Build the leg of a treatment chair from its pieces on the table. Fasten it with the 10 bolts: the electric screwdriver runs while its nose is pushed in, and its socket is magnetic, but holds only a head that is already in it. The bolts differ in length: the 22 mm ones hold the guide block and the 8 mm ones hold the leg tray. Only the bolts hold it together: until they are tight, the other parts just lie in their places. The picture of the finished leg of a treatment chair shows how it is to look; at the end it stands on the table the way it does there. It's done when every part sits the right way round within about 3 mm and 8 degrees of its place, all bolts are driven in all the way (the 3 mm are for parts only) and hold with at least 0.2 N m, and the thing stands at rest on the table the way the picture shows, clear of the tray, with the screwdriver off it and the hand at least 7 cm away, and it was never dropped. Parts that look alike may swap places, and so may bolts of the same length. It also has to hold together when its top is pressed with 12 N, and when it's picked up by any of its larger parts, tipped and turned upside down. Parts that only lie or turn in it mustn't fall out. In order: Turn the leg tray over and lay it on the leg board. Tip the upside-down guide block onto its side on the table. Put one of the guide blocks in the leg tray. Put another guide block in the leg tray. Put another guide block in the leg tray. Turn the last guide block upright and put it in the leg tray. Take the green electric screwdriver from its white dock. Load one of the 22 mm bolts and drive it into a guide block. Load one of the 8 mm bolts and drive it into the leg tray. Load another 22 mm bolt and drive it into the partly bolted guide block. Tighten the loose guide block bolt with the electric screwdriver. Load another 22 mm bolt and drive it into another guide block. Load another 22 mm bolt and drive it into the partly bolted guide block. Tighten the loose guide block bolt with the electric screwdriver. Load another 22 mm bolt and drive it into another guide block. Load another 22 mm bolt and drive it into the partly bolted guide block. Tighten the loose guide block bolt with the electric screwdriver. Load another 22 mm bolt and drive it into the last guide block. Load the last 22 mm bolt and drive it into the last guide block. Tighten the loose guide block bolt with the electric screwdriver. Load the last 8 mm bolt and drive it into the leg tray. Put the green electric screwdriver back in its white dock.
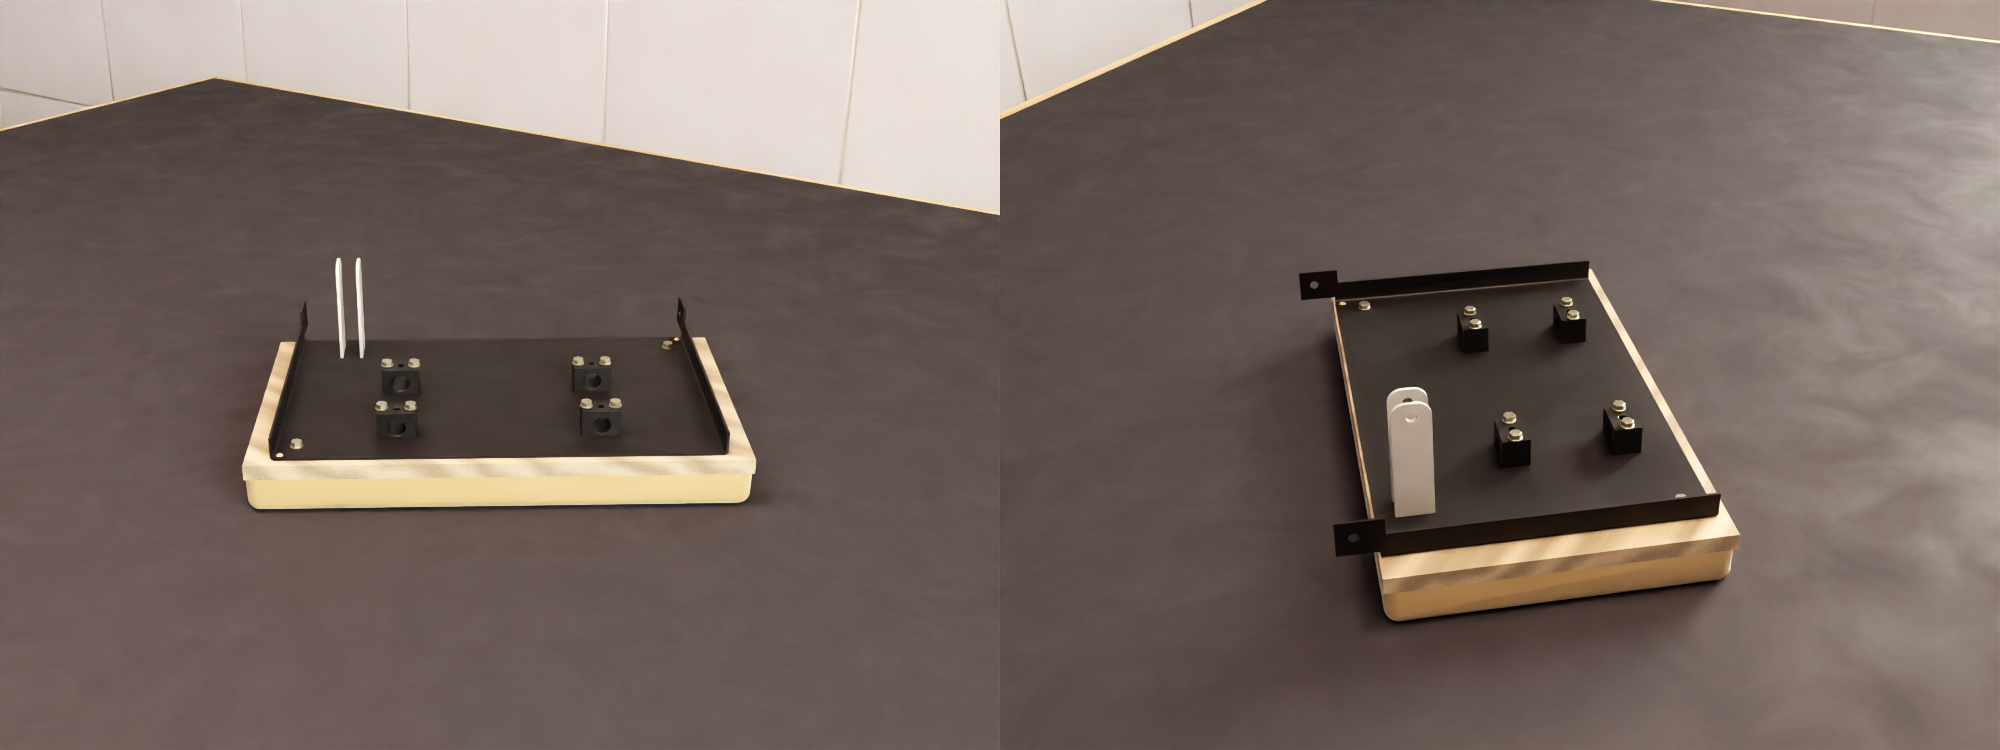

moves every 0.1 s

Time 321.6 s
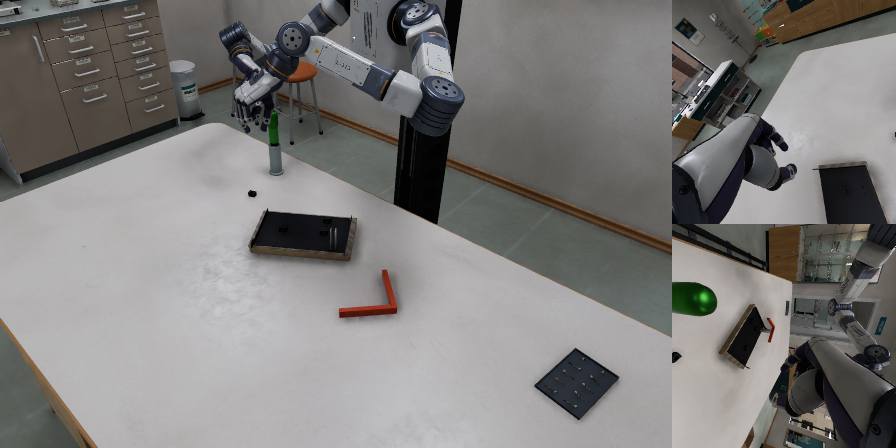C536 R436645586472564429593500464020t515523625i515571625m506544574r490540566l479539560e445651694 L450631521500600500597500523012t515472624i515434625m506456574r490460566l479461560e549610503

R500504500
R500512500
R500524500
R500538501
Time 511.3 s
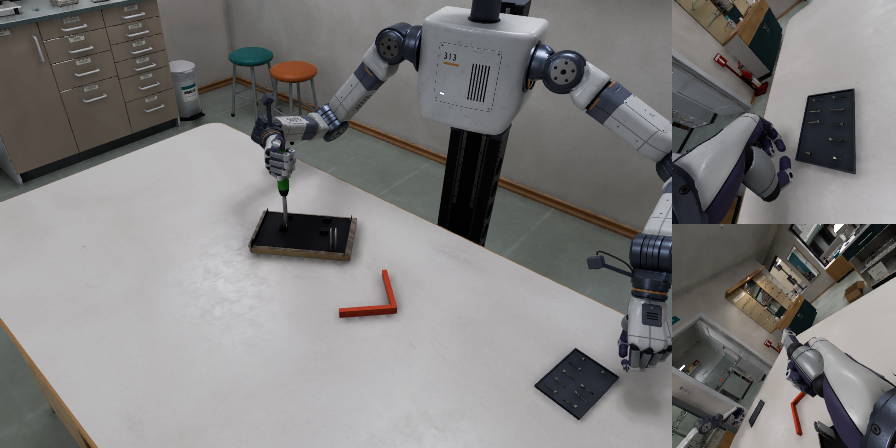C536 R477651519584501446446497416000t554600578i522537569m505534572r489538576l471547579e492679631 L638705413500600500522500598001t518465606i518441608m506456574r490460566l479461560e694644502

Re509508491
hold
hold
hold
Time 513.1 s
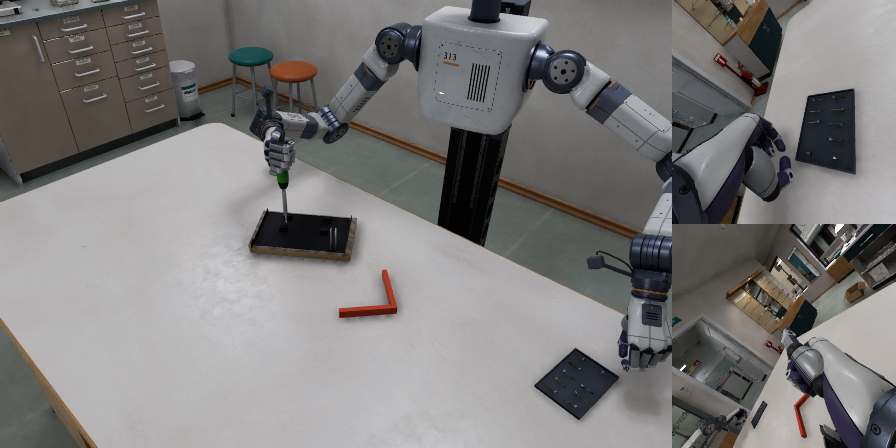C536 R477646519584501446446497416000t554600578i522537569m505534572r489538576l471547579e492680629 L638705413500600500522500598001t518465606i518441608m506456574r490460566l479461560e694644502

hold
hold
hold
hold
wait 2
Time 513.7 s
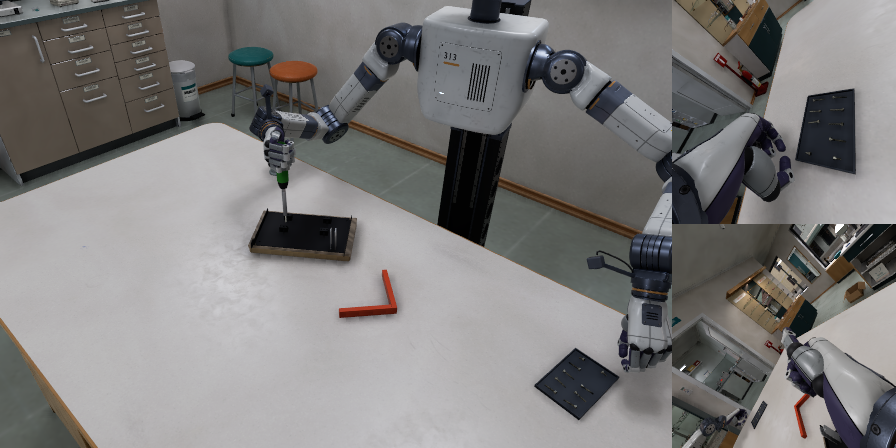C536 R477646519584501446446497416000t554600578i522537569m505534572r489538576l471547579e491680628 L638705413500600500522500598001t518465606i518441608m506456574r490460566l479461560e694644502

hold
hold
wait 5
R501500500
R501500497
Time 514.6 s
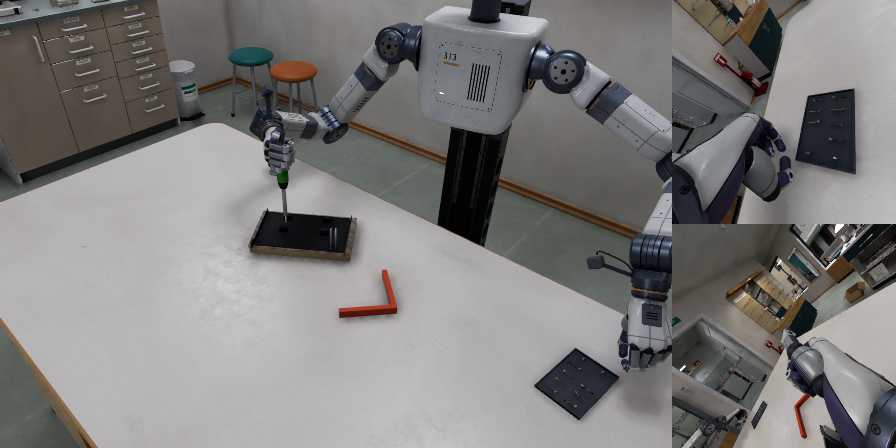C536 R477646519584501446446497416000t554600578i522537569m505534572r489538576l471547579e491680628 L638705413500600500522500598001t518465606i518441608m506456574r490460566l479461560e694644502

R502501494
R501501492
R501502493
R501501496
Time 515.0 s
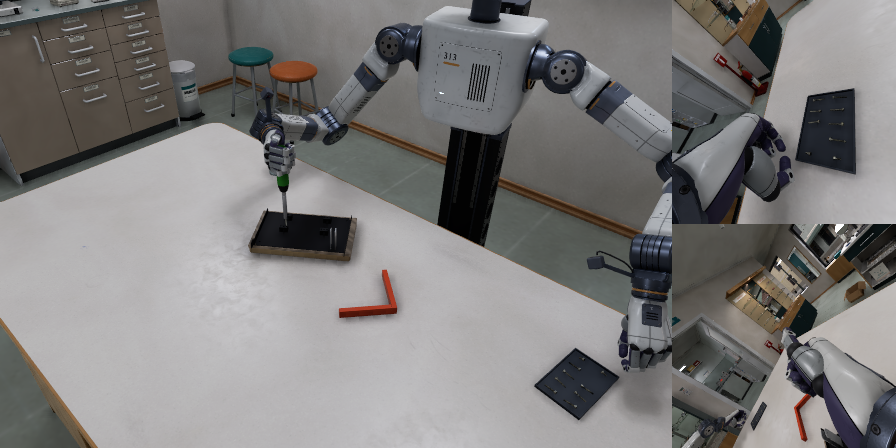C536 R477647516584501446446497416000t554600578i522537569m505534572r489538576l471547579e491680626 L638705413500600500522500598001t518465606i518441608m506456574r490460566l479461560e694644502

hold
hold
hold
hold
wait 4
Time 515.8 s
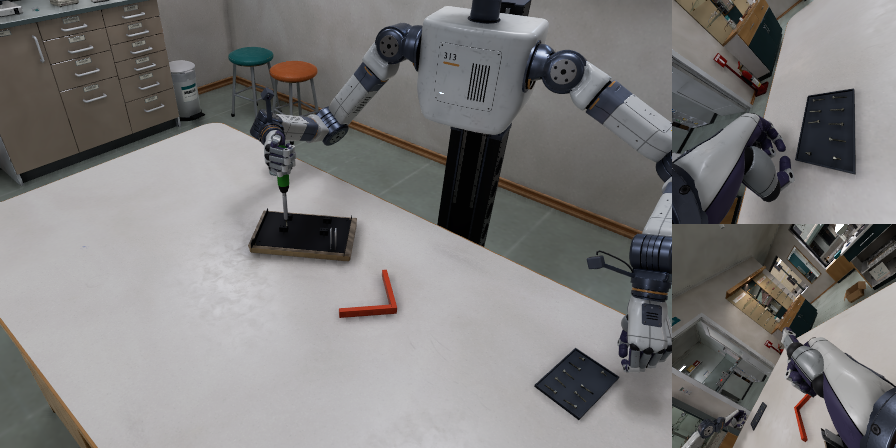C536 R477647516584501446446497416000t554600578i522537569m505534572r489538576l471547579e491680626 L638705413500600500522500598001t518465606i518441608m506456574r490460566l479461560e694644502

hold
hold
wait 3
R500499502499500500500
R499499507497500500500
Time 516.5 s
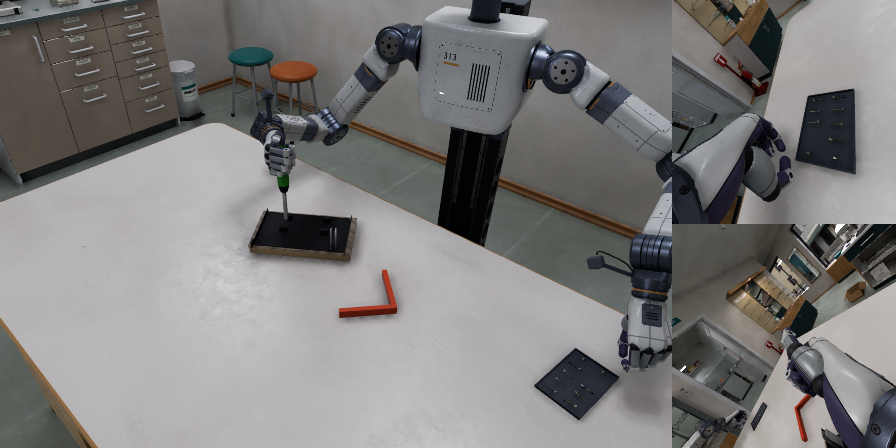C536 R477647516584501446446497416000t554600578i522537569m505534572r489538576l471547579e492680626 L638705413500600500522500598001t518465606i518441608m506456574r490460566l479461560e694644502

R498499510495500500500
R499499508
R500500503
hold
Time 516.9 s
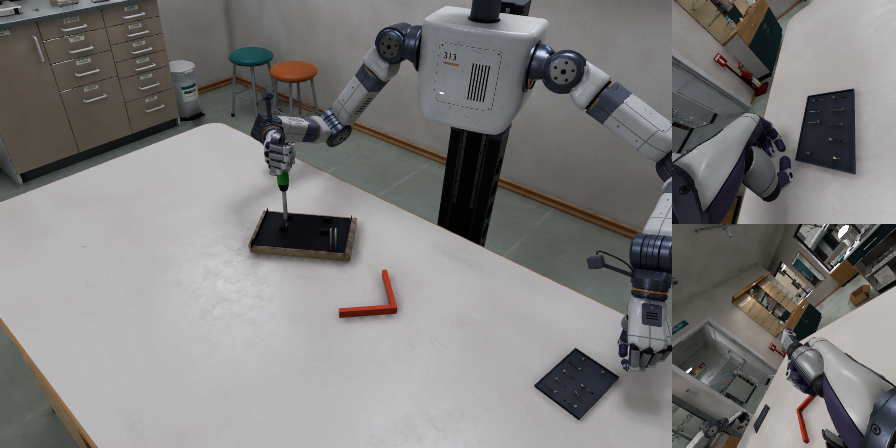C536 R477647519584498446446493416000t554600578i522537569m505534572r489538576l471547579e494682627 L638705413500600500522500598001t518465606i518441608m506456574r490460566l479461560e694644502

R500500500500500500500
hold
R500500501
hold
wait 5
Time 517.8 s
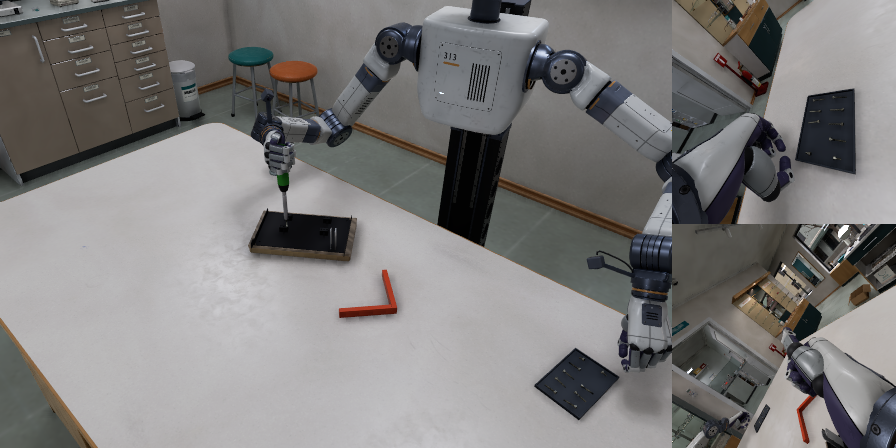C536 R477647519584497446446494416000t554600578i522537569m505534572r489538576l471547579e494682627 L638705413500600500522500598001t518465606i518441608m506456574r490460566l479461560e694644502

Re502503497
hold
hold
hold
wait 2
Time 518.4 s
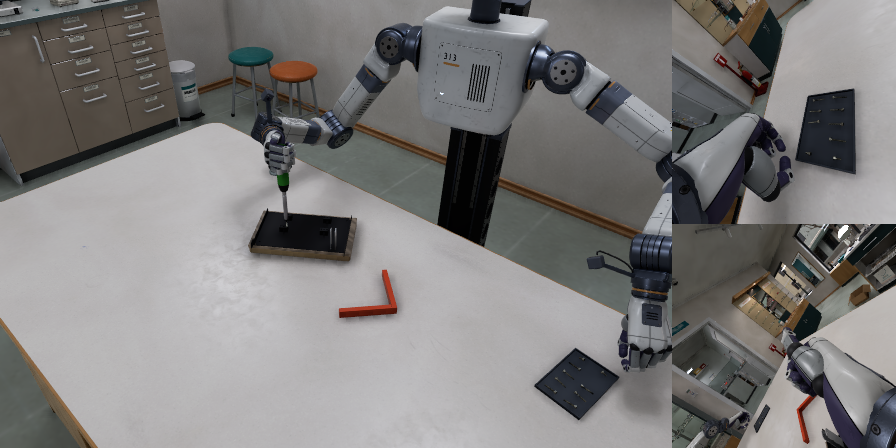C536 R477647519584497446446494416000t554600578i522537569m505534572r489538576l471547579e495683626 L638705413500600500522500598001t518465606i518441608m506456574r490460566l479461560e694644502

hold
hold
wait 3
R500498500
R500497499
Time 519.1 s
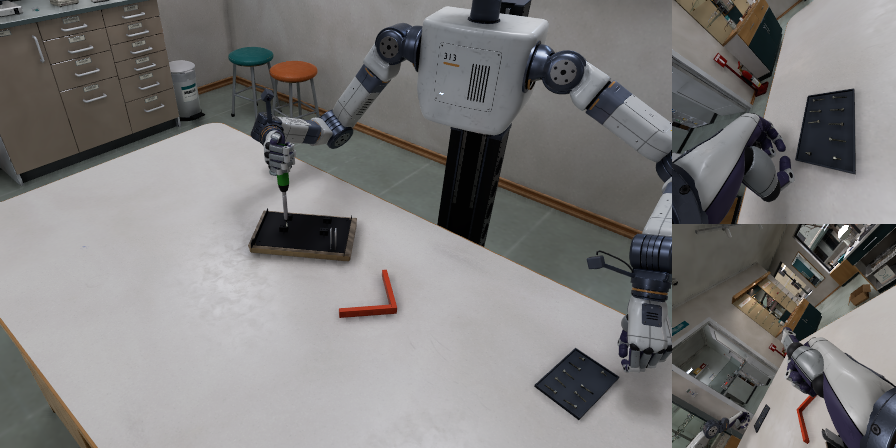C536 R477647519584497446446494416000t554600578i522537569m505534572r489538576l471547579e495683626 L638705413500600500522500598001t518465606i518441608m506456574r490460566l479461560e694644502

R500497498
R500499497
hold
hold
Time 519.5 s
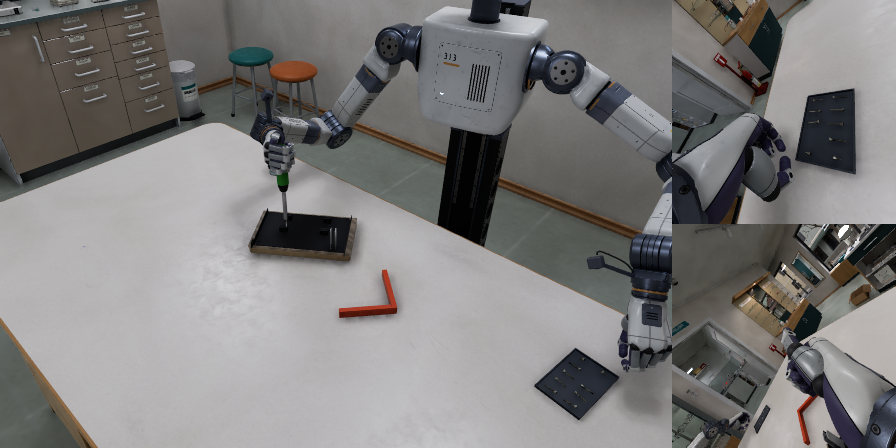C536 R477646518584497446446494416000t554600578i522537569m505534572r489538576l471547579e494682625 L638705413500600500522500598001t518465606i518441608m506456574r490460566l479461560e694644502

hold
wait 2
R500499501
R501499502499500501500
R501499503
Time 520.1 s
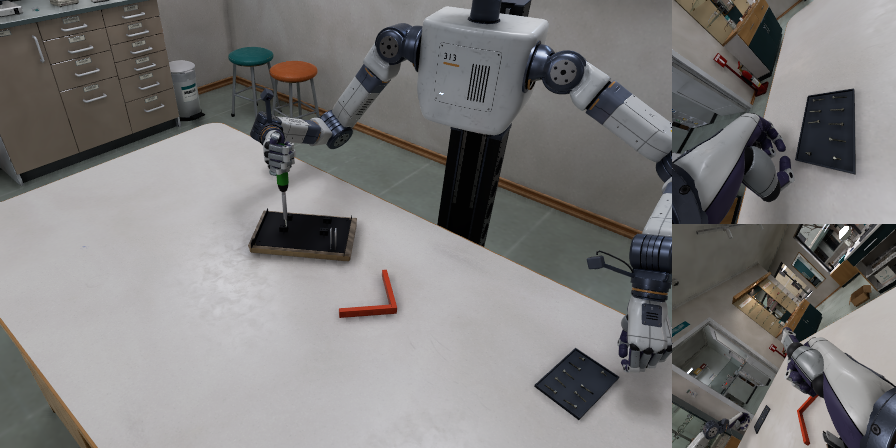C536 R477646518584497446446493416000t554600578i522537569m505534572r489538576l471547579e495683625 L638705413500600500522500598001t518465606i518441608m506456574r490460566l479461560e694644502

R501500502
R501500501500500500500
hold
R500500500
